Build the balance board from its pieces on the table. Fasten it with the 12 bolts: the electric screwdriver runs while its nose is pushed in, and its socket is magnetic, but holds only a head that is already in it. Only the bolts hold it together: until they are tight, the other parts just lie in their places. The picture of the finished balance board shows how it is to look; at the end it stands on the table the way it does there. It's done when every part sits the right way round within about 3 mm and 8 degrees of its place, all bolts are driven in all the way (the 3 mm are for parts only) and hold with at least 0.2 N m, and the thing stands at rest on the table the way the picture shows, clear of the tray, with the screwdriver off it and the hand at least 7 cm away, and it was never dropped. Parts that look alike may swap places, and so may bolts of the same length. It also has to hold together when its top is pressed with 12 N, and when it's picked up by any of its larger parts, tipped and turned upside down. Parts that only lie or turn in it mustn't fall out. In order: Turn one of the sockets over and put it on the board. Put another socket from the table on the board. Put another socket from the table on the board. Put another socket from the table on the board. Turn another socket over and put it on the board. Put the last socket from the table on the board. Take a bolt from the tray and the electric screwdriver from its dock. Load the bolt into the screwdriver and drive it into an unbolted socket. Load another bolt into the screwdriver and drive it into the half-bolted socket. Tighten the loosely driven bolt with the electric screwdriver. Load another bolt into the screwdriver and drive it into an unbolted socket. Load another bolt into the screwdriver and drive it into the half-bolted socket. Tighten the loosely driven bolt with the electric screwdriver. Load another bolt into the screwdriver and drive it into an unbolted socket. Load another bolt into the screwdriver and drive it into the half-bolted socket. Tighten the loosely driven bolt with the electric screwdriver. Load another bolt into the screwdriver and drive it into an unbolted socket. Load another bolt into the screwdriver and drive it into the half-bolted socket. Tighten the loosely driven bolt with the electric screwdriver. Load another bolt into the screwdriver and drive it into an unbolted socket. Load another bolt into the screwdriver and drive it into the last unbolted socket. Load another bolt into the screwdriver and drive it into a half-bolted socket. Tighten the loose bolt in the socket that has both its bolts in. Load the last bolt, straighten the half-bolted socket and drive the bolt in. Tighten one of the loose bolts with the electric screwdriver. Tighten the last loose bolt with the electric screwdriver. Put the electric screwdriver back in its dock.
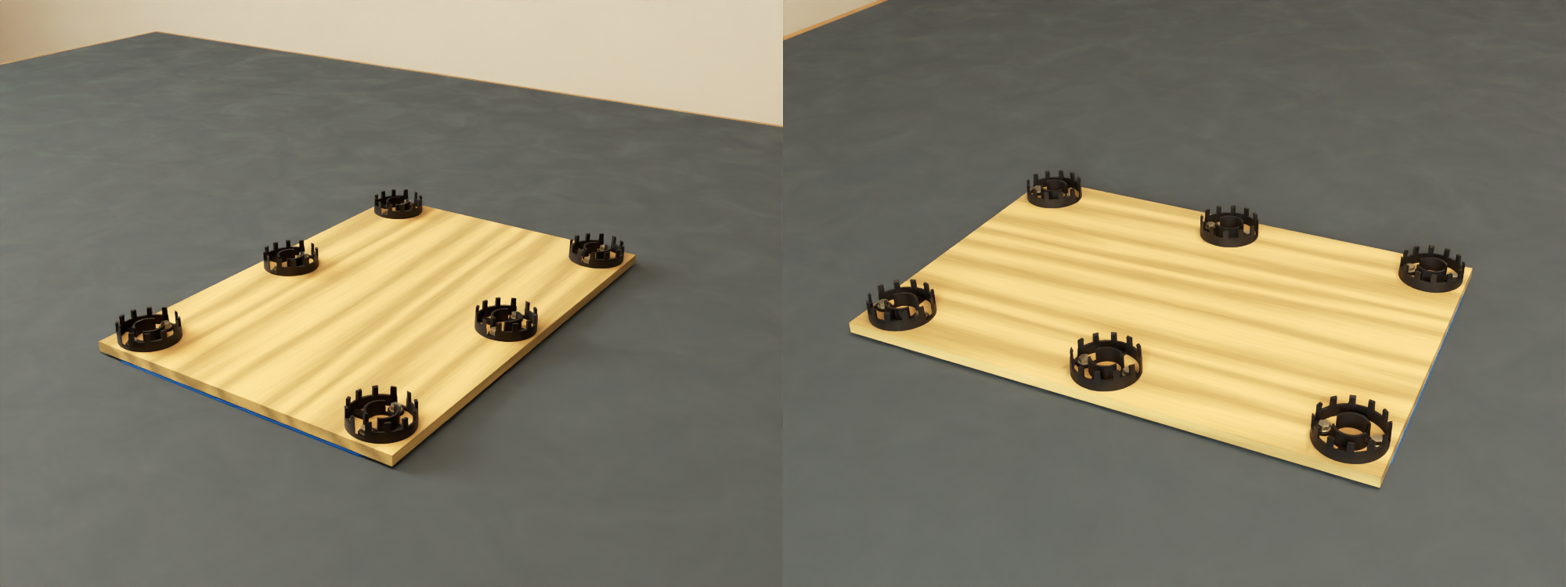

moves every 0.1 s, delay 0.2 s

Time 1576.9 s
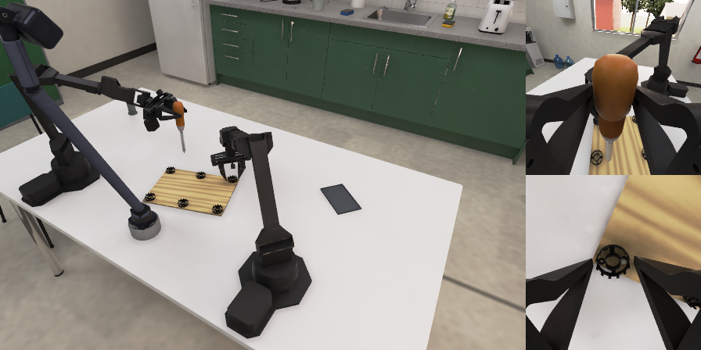C538 R471713516500600504404501471048 L435644511593522470470499405037

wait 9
R497491505502500501472
hold
hold
hold
R496491506503500501490
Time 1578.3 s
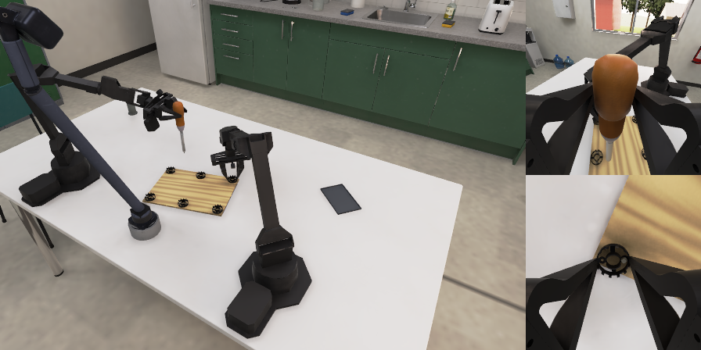C538 R471713516500600503404501471036 L435644511593522470470499405037

R496491506503500501490
R496491506503500501490
hold
hold
hold
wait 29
